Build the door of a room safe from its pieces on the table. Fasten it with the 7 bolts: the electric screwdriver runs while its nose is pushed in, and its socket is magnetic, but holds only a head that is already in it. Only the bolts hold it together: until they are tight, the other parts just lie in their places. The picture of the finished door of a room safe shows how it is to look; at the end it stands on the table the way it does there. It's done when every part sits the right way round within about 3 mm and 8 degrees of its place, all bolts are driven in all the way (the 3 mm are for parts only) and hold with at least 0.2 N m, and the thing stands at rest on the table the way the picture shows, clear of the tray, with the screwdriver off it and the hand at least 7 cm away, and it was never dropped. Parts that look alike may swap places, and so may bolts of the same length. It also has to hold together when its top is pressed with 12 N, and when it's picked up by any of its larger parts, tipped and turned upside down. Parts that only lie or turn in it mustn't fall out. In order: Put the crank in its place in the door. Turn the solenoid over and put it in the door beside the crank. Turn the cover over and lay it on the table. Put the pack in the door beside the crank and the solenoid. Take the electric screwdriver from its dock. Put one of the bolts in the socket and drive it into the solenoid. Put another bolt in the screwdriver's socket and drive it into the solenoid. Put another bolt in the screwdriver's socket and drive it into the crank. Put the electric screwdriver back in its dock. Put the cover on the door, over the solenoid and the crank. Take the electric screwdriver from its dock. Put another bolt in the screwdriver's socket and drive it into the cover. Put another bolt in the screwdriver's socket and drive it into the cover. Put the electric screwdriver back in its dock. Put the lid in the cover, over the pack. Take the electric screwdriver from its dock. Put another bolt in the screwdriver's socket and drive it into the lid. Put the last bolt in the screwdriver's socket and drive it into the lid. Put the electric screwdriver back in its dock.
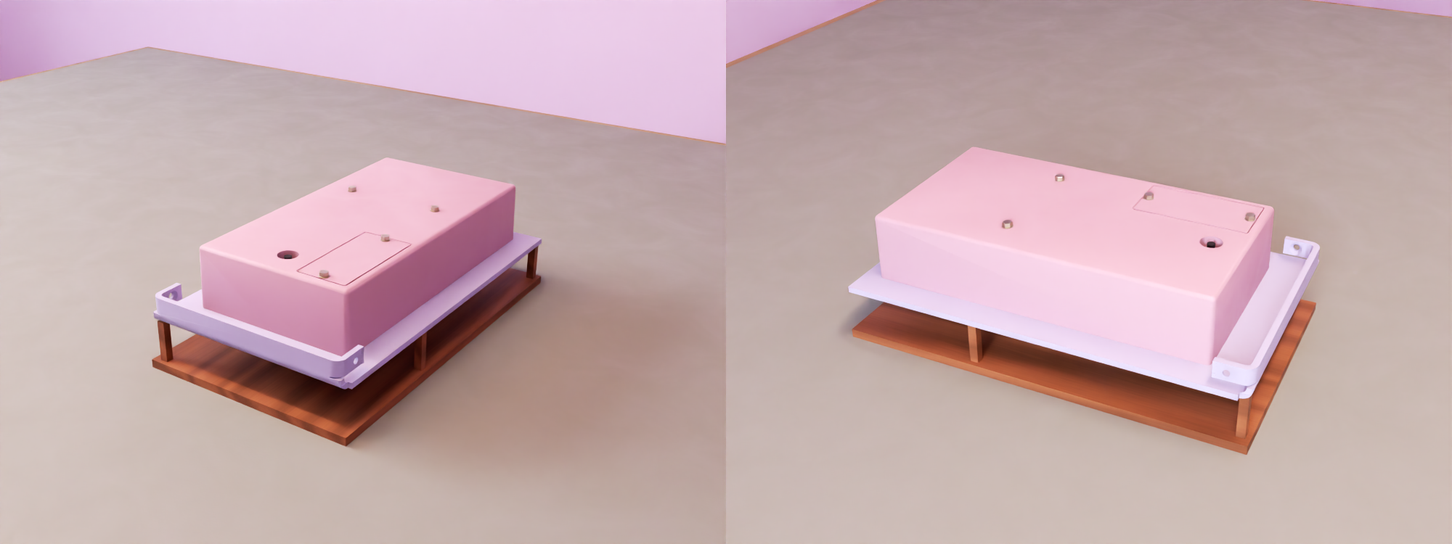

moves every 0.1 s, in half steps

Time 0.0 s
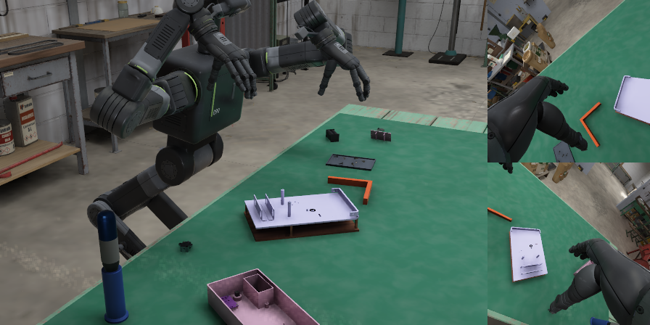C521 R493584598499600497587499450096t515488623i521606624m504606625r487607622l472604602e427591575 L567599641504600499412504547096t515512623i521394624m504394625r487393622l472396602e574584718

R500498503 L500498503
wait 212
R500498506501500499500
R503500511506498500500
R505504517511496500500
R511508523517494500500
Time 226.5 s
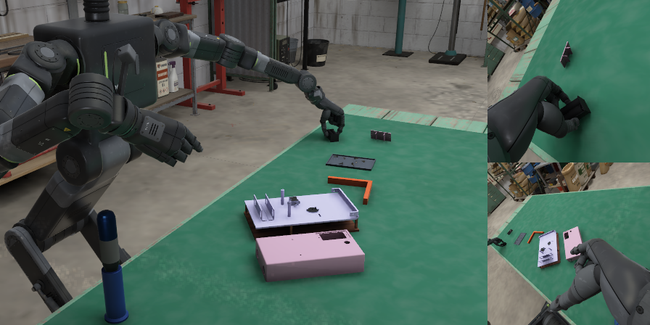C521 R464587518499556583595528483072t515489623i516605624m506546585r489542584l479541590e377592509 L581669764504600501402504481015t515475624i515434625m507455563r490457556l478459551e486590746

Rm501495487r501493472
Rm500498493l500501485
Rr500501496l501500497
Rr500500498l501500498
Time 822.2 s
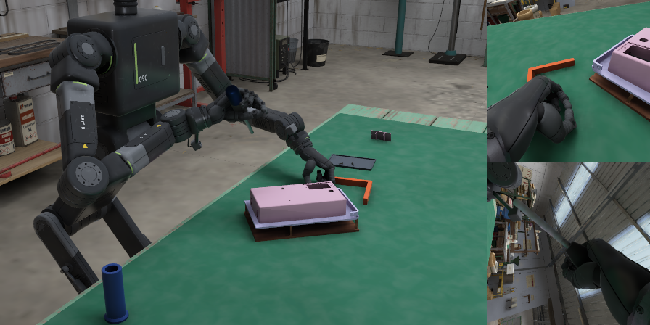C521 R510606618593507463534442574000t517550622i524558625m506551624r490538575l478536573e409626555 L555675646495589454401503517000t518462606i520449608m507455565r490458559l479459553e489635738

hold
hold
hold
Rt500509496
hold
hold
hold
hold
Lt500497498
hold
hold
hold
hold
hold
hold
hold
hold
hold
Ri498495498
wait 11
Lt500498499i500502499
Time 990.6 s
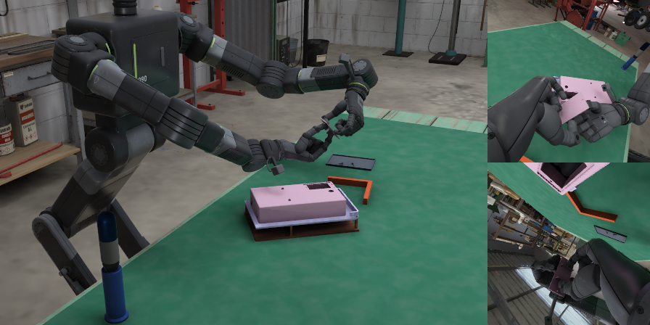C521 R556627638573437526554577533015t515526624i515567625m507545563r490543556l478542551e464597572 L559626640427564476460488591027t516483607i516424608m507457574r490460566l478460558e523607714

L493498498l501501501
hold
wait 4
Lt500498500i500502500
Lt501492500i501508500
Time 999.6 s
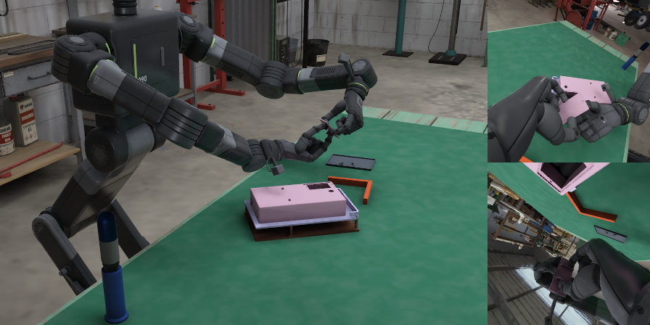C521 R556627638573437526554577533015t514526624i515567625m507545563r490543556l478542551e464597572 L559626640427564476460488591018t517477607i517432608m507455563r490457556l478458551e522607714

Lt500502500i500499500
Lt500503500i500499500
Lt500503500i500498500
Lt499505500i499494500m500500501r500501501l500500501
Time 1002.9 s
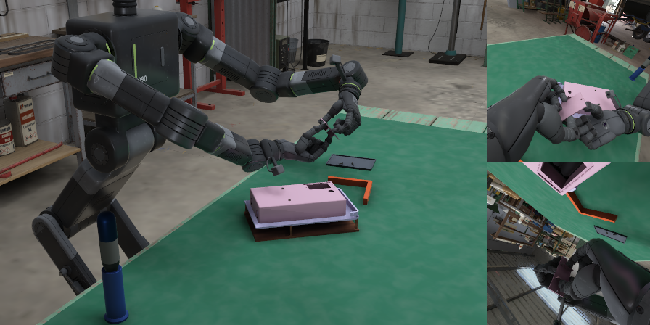C521 R556627638573437526554577533015t514526624i515567625m507545563r490543556l478542551e464597572 L558626639433564462450498586019t516477606i517430608m507456573r490460565l478461559e518612721

Lt501498499i501505498m500500497
L497498500i500504499m500500497r500500497l501499498
Lm500500497r500499498l500499498
Lr500499498
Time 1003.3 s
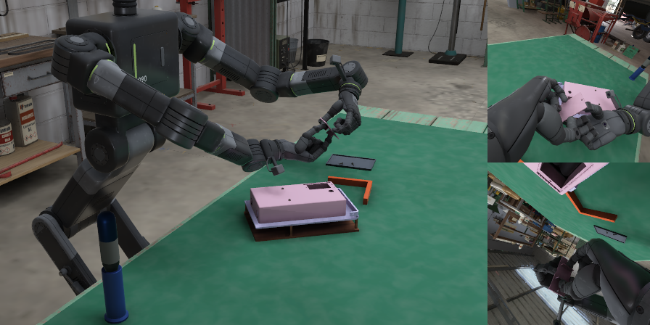C521 R556627638573437526554577533015t514526624i515567625m507545563r490543556l478542551e464597572 L558626639433564462450498586018t517477606i517431607m507456569r490459562l479460556e518612721

hold
Lm500500499l500500499
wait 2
Lt499499499
hold
Li501505499
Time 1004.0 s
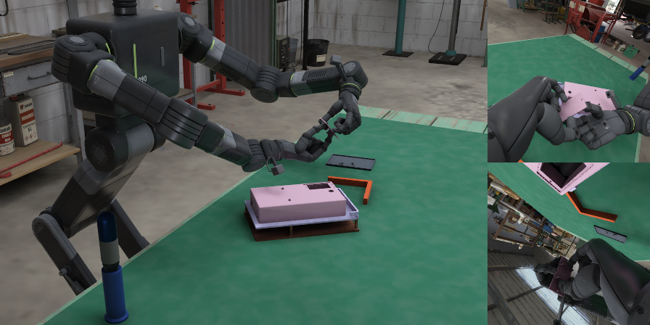C521 R556627638573437526554577533015t514526624i515567625m507545563r490543556l478542551e464597572 L558626639433564462450498586018t517476606i517431607m507456568r490459561l479460555e518612721

hold
hold
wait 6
Lt500499500
hold
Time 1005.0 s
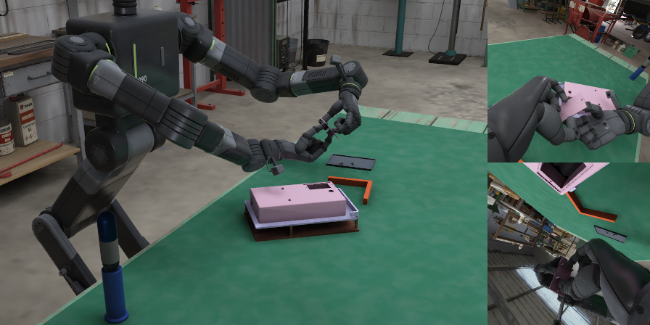C521 R556627638573437526554577533015t514526624i515567625m507545563r490543556l478542551e464597572 L558626639433564462450498586018t517476606i517431608m507456568r490459561l479460555e518612721

hold
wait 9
Rt502514496
hold
hold
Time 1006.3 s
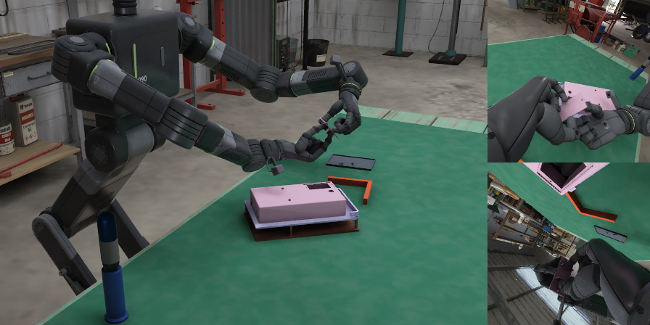C521 R556627638573437526554577533015t514526624i515567625m507545563r490543556l478542551e464597572 L558626639433564462450498586018t517476606i517431608m507456568r490459561l479460555e518612721

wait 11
Rt503513497
hold
hold
hold
hold
hold
Rt502514497
hold
hold
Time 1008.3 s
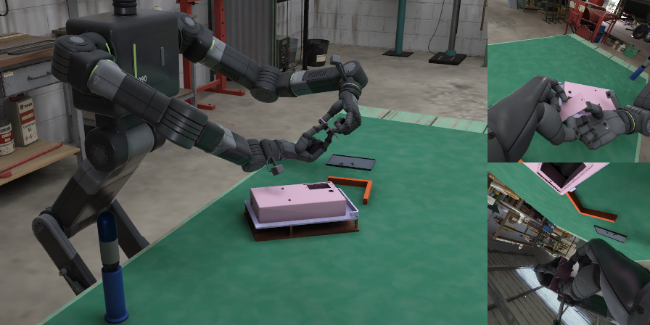C521 R556627638573437526554577533015t515526624i515567625m507545563r490543556l478542551e464597572 L558626639433564462450498586018t517476606i517431608m507456568r490459561l479460555e518612721

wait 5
Rt502510498i502490498
Rt500503499i500497499
Rt500499500i500501500
Rt500498500i500501500
Rt500498500i500502500
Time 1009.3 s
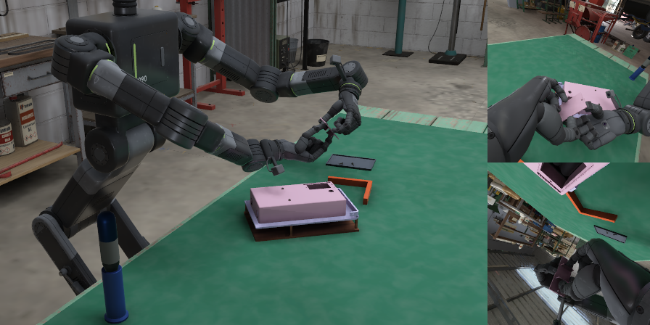C521 R556627638573437526554577533018t514524624i514569626m507545563r490543556l478542551e464597572 L558626639433564462450498586018t517476606i517431608m507456568r490459561l479460555e518612721

Rt500498500i500502500
Rt501494500i500506500m500499502r500499502l500499501
Rt501492500m500499506r500498503
Rt501495500m500498507r500498507l500498505 Lt500496499i500504499r500500499
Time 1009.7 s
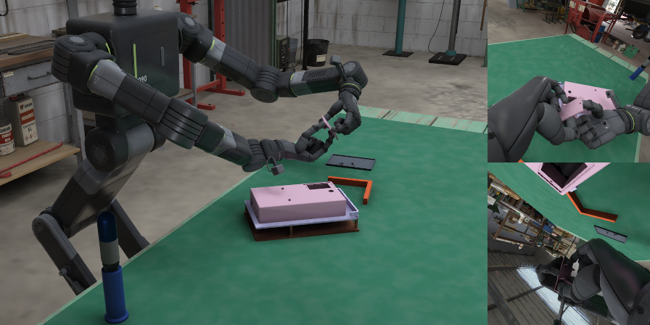C521 R556627638573437526554577533025t514519624i514574626m507544565r490542558l478541552e464597572 L558626639433564463450498586015t517475606i518435607m507456568r490459561l479460555e518612721

Rt500499500m500499507r500500505 Lt500496499i500504499m500500499
Rm499500506r500499503 Lt501495499i501504499m500500498r500499498l500499499
Rr500500502 Lt501495499i501505499m500500497l500499498
Rr500500502l501500502 Lt501495499i501505499r500499498
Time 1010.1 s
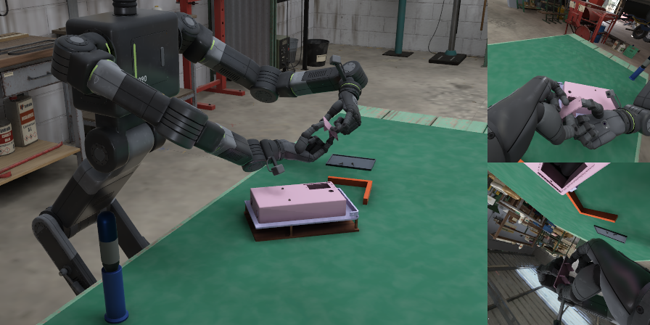C521 R556627638573437526554577533026t515518624i515576626m506543573r490541563l478539556e464597572 L558626639433564462450498586007t518470605i519440605m507456566r490458559l478459554e518612721

Rr500500502 Lt500495499i500505499m500499498r500499498l500499498
Rr500500502 Li500503500m500499498r499499498
Rt501500500l500500502 Lt500499501i500501501m500499500r500500499
Rr500499501 Lt500499501i500501501m500500502r500501501l501501501
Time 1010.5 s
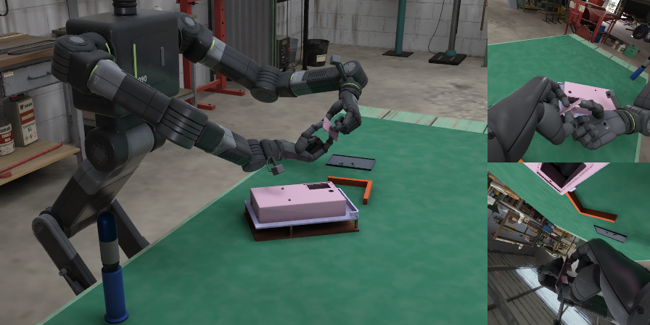C521 R556627638573437526554577533027t514518624i515576626m506543574r490541565l479539558e464597572 L558626639433564462450498586001t518466604i519443605m507455564r490457557l478458552e518612721

Ri501499499r500499501 Li500502501m500501503r500501502l501501502
Lt500498500
Rt501501501 Li500503500m499500500
Li500502500
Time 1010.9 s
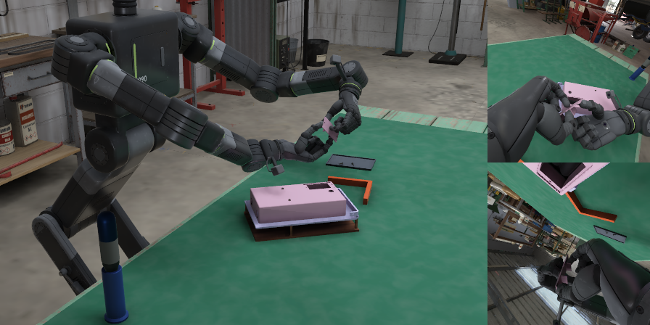C521 R556627638573437526554577533027t515518624i515576625m506543574r490540566l479539559e464597572 L559626639433564462450498586000t517465605i519444607m507456566r490458559l479459553e518612721

Rt501504500i500497500 Lt501500500m500500501
Rt501509499i501492500m500500498r500500498l500500498 Lt500501500i500501500r500500501l500500501
Rt501509498m501500497r500500497 Lm500500503r500501502l500501502
Rt501509498i501492499l501500497 Lr500501502
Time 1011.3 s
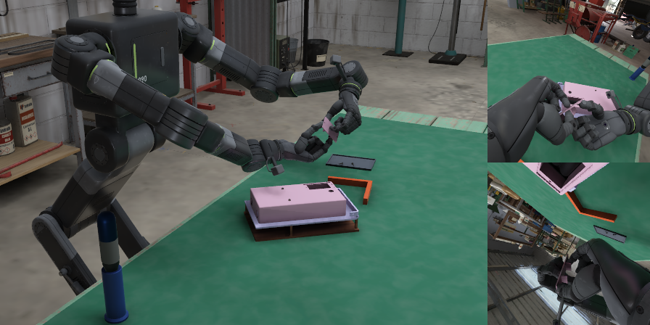C521 R555627638573437526554577533025t514519625i515574625m506543572r490540564l479539558e463597572 L559626639433564462450498586000t517465605i519444607m506456567r490458560l479460554e518612721

R500496497t501507499i500494499m500500497r500500497 Lt500501501i500500501m500500503r500501502l500501502
Rt501505499i500496499m500500497r500500497l501501498 Lr500500502
Rt501504500i500498500m500500497l500500498 Lm500500502r500500502l500500502
Rt501503500m500501498r500501498l500501498 Lm500500502
